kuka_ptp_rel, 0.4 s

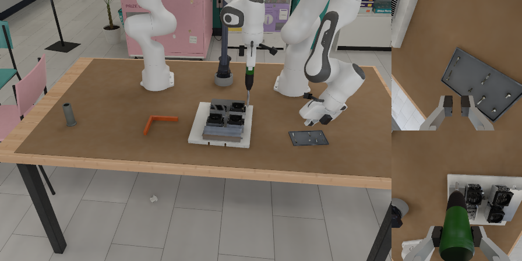R joints 22 7 44 125 -7 50 -21, 294 134 250, -1 0 -100, 100 0 -1, 37. L joints -57 18 44 146 31 32 -7, 480 389 84, -1 -49 -87, -56 72 -40, 11. Camera 1746 107 939, -80 -12 -59, -13 99 -3

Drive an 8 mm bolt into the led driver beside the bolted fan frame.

R: GRIP(0.0)
L: PTP_REL {A1 8.35, A2 -1.88, A3 -6.85, A4 1.35, A5 -15.08, A6 -7.40, A7 3.67}
